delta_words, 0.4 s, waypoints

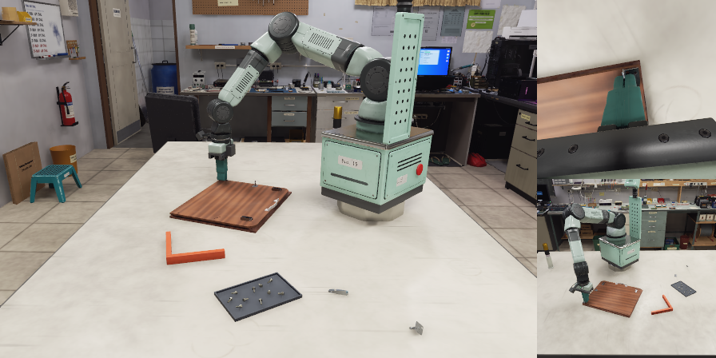R -155 451 1323, 0 100 1, 35 -1 93, 0. Camera 487, 0 33 94, 100 -1 0

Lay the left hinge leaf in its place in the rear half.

R left 1 down 4 close 1
